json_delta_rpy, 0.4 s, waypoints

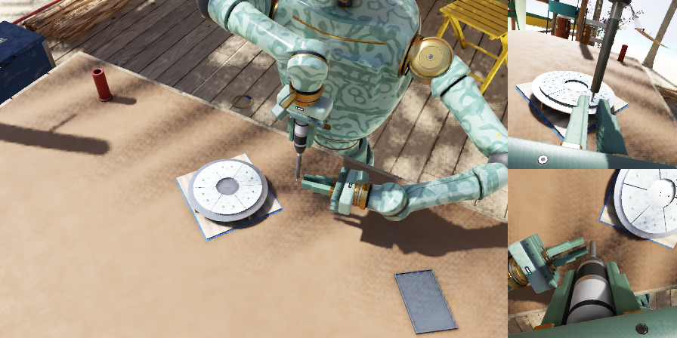R 473 62 261, 0 1 -100, 1 -100 -1, 33. L 469 90 119, 15 -99 -9, -99 -15 0, 10. Base. Camera 1157 340 976, -57 -34 -75, -51 86 0

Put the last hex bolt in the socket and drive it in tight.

{"right": {"position": {"x": 6.0, "y": -33.1, "z": -4.8}, "rotation": {"roll": -0.1, "pitch": -0.1, "yaw": 0.0}, "grip": 0.21}, "left": {"position": {"x": -6.8, "y": 47.5, "z": 0.1}, "rotation": {"roll": 11.1, "pitch": 1.8, "yaw": -0.3}}}
